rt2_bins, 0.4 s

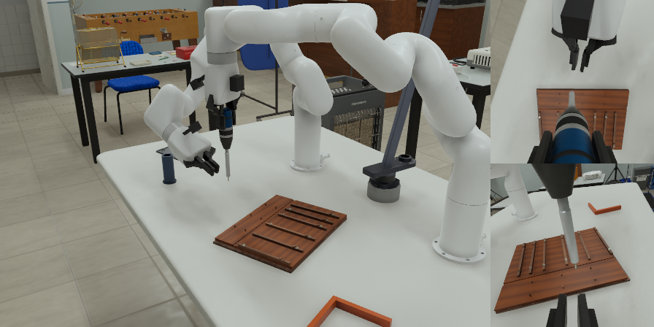R 509 -189 152, -31 86 -42, 95 26 -16, 10. L 491 -112 316, -1 -1 -100, -90 -43 1, 37. Camera 1018 978 688, -44 -81 -39, -88 48 -3

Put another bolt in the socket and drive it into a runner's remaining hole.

0 123 84 136 74 186 73 226 126 139 123 128 128 224 176
